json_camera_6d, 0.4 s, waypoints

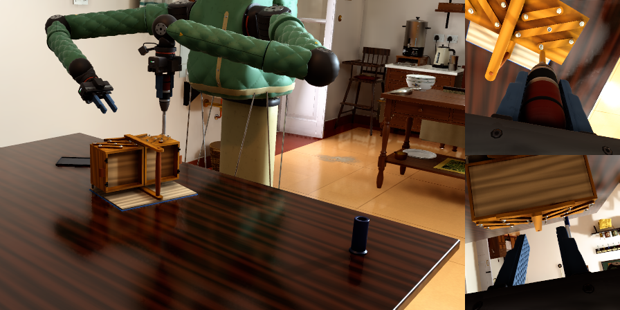R -435 -162 1953, 58 72 -39, 68 -16 71, 33. L -222 -201 1812, -6 96 27, 60 -18 78, 35. Camera 631, 5 -96 -27
{"right": {"position": [-0.435, -0.162, 1.953], "rotation": [-0.450, 0.676, 0.584, 0.681, -0.164, 0.714], "gripper": 0.033}, "left": {"position": [-0.222, -0.201, 1.812], "rotation": [-0.796, -0.207, 0.569, 0.603, -0.184, 0.776], "gripper": 0.035}}

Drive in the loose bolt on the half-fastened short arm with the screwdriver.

{"right": {"position": [-0.435, -0.162, 1.953], "rotation": [-0.450, 0.675, 0.584, 0.681, -0.164, 0.714], "gripper": 0.033}, "left": {"position": [-0.230, -0.191, 1.816], "rotation": [-0.796, -0.206, 0.570, 0.603, -0.184, 0.776], "gripper": 0.025}}
